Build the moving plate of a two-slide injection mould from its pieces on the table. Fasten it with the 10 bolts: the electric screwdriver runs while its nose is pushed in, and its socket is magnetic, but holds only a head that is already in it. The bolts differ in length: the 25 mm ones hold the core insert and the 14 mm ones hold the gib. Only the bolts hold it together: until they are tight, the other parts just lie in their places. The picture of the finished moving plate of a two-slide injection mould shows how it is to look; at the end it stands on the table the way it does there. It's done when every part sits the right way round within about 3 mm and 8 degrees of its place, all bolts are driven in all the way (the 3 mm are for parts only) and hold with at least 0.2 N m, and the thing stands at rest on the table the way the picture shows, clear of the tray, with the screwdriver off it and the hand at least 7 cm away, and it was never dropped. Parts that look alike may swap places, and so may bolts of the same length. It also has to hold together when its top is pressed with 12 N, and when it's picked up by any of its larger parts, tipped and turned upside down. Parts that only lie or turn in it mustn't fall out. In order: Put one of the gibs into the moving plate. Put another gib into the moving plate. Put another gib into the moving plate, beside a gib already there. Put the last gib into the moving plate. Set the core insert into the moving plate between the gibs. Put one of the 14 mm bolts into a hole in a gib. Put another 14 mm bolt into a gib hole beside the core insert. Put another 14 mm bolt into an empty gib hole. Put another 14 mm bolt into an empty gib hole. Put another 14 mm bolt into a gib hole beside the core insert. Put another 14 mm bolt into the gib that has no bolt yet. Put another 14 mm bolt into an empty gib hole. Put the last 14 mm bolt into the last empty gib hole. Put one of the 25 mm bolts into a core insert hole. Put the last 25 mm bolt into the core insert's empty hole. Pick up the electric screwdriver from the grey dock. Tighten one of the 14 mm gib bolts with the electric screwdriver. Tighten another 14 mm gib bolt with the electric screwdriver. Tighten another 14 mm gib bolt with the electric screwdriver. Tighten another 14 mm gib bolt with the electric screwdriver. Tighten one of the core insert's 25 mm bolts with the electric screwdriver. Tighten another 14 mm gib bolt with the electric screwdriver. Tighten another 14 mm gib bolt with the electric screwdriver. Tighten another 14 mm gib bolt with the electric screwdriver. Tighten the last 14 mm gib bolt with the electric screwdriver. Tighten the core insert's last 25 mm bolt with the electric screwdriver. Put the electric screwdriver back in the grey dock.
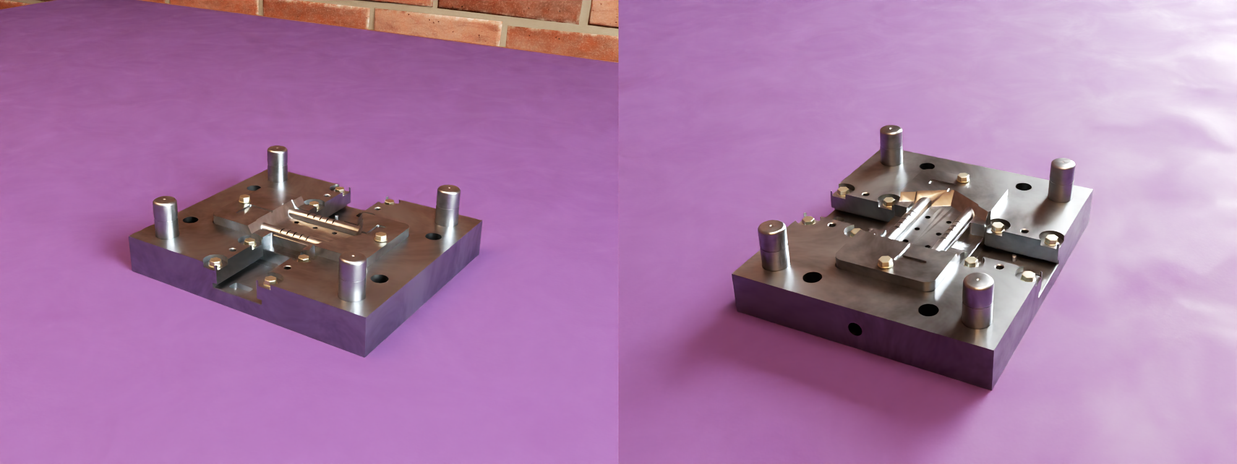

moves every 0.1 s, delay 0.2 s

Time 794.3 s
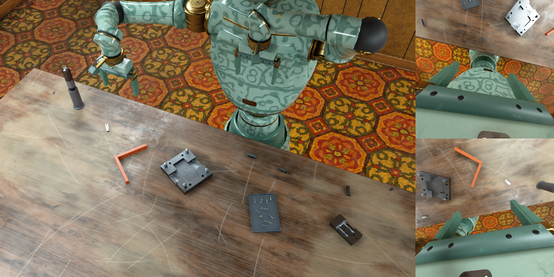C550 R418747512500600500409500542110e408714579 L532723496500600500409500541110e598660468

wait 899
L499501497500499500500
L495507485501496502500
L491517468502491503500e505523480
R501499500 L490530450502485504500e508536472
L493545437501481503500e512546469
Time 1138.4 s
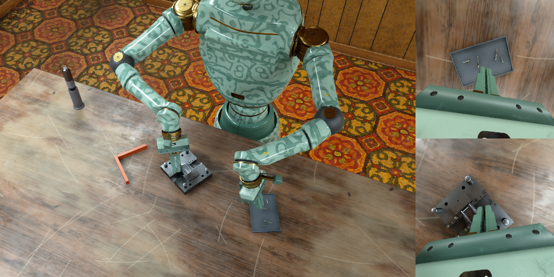C550 R464809468508588453401500484006e414748548 L539804429524596488453501412001e589737464

L474497536526504537500
R500500501 L473495536525503538500
R500497501 L474493536524503539500
R501490501 L475492534523502538500
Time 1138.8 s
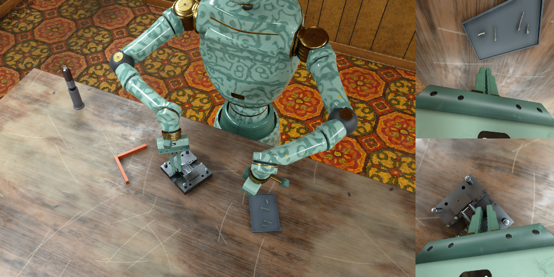C550 R464809468508588452401500484011e414748548 L529802442479596520447506416001e601743467

R502480500500499501500 L477492531520501534500
R509474499501495501504 L478493526515500526500
R521473498502489500500 L480496522509500516500
R534477497502483500500 L483498516504500508500
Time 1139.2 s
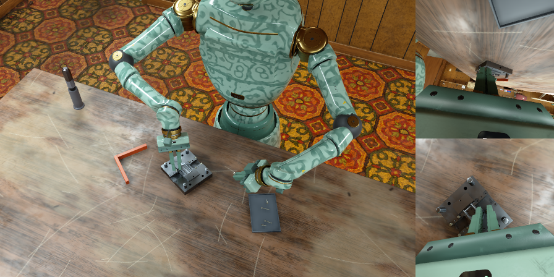C550 R464805468507588453401500484011e413746547 L518800456438563547442502419001e608756473

R544483496502478500500e515489478 L489499510
R549486496501475500500 L495500505
R551486497500474500500 L497500503
R550487498499474499500 L498500502
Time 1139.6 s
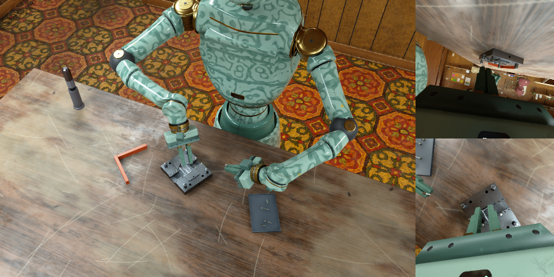C550 R477796466517589458408500462015e417741541 L510798463429548551441500419001e607761476

R548487498499475498500
R540489498499479498500
R528492498498485499500
R517495499498491499500 L500499501
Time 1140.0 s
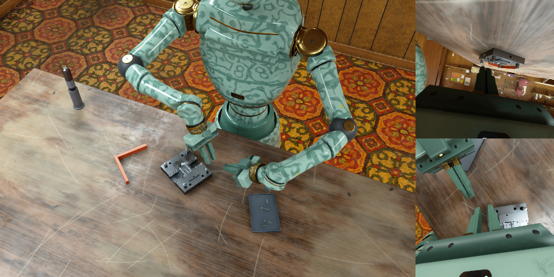C550 R500790465534589468431501428015e429740530 L509799463429548551441500419001e607762476

hold
hold
hold
hold
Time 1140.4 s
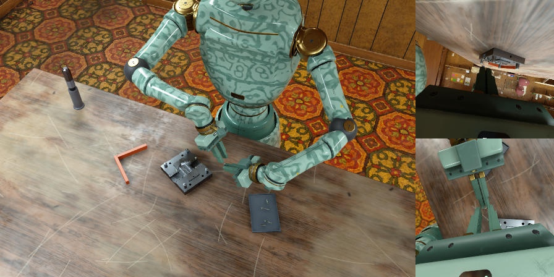C550 R506788464538588471440500420015e431740528 L509799463429548551441500419001e607762476

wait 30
R501500501
R502502500
R503505499
R504508497
R504509497
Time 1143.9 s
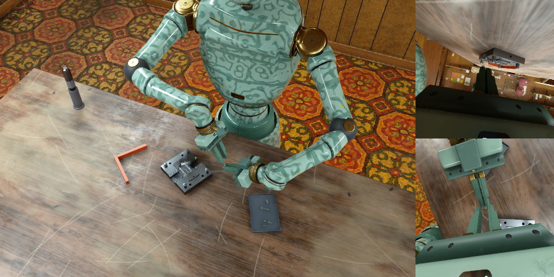C550 R506789464538588471439500420015e431740528 L509799463429549551441500419001e607762476

R504508498
R503506499
hold
R501501500
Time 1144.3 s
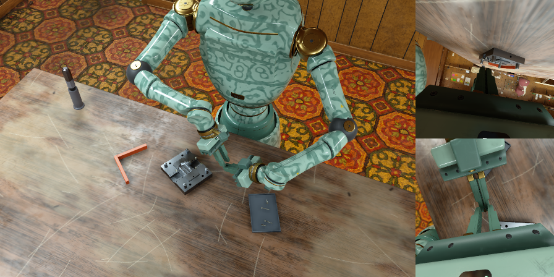C550 R508792463538588471439500420015e433742527 L509799463429549551441500419001e607762476

hold
R500500500500500500485
R500500500
hold
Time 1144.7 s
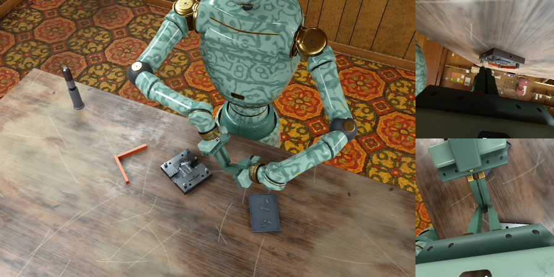C550 R508793463538588471439500420015e434743527 L509799463429549551441500419001e607762476

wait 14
L500499501500500500514
L500499501500500500507
hold
L500500500
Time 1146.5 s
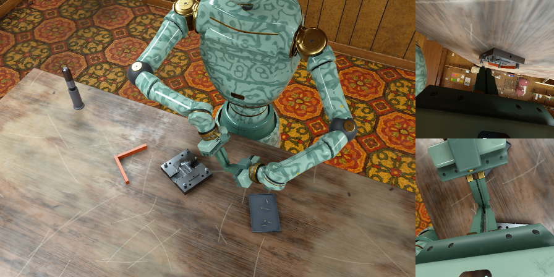C550 R508794462538588471439500420006e434743527 L509799463429548551441500419013e607762476

L501499499
R500498501 L504497498
R500497501 L508495495499501501500
R497496500500501500500 L513493491496503502500
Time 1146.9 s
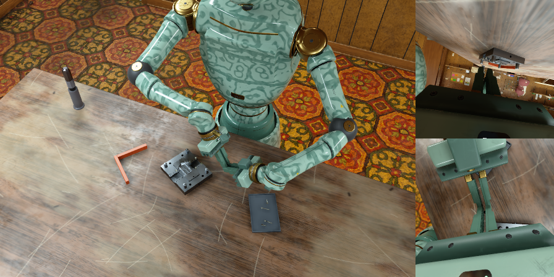C550 R508794462538588471439500420006e434743527 L510798463429548551441500419007e607762476

R491497499501505500500 L516492489491507504500
R478499497502511501500 L515495490481514507500
R466503496502517502500 L513499492472520511500
R457507495501521501500 L512503493467525513500
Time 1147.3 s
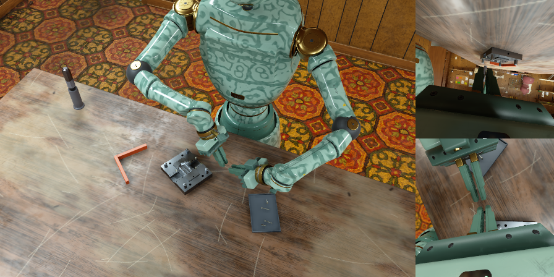C550 R505793462537588470435501424006e433742527 L515796459431551552436489424007e609760476

R452509494501524501500 L512504493466528514500
R450509493501525501500 L512503493467530513500
R450508493500525501500 L512503493468531513500
R452509494499525500500 L512503493469533512500
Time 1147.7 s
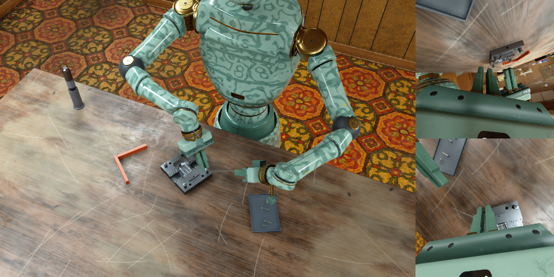C550 R487796460524589462415501448006e426741533 L520797455439562549421448467007e609759475

R457510495498522500500 L512503494470534512500
R467513496498517500500 L512503493471536512500
R478514498499511500500 L513503493472537511500
R490511499499505500500 L513503493474537510500
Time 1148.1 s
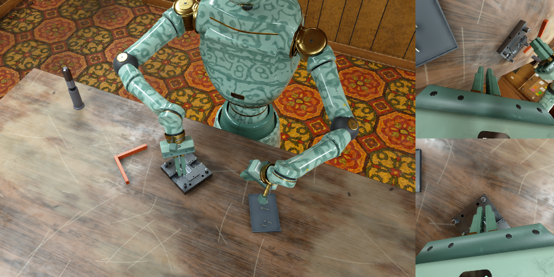C550 R466801457509588454402501481006e419743539 L525798451451575544436435540007e607760475

R497507500 L513503493476539509500
R500504501 L512503493477540509500
R500502500 L512503492478541509500
L513503492479542508500
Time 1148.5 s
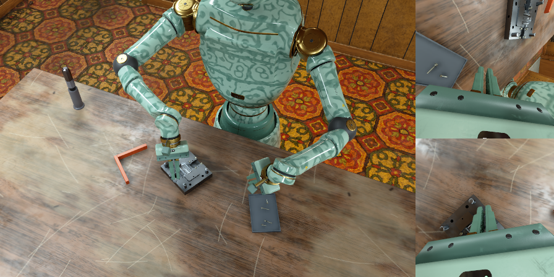C550 R464805457507588453401500486006e419745540 L529798448463584539481452586007e605760475

R501500501 L513503492481542507500
L513503493483543506500
L513502493484544505500e493505500
R500499500 L513502492485544504500
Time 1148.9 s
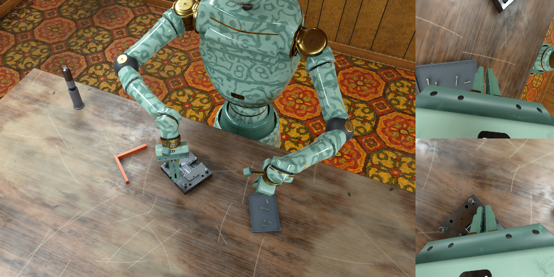C550 R464805457507588453401500486006e419745540 L533799446474591533535476591007e604761474

L513503493487545504500
L513503493489545503500
L511505493491541502500e497501500
L509510495493532501500
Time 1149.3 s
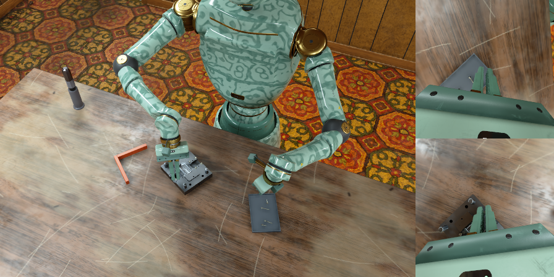C550 R464805457507588453401500486006e419745540 L539801444488596526585496553007e601763475

L506514497496521500500e498506503
L503514499498510500500
L501510500499503500500e500502502
L501506500
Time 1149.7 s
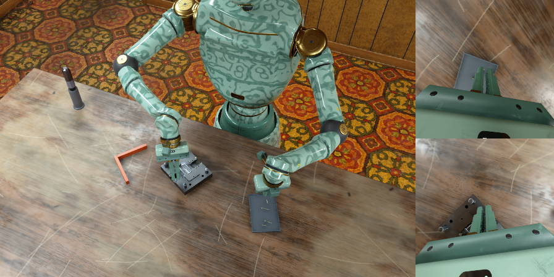C550 R464805457507588453401500486006e419745540 L543805442497598521599500514007e600765475

L500502500
hold
L500500500
hold
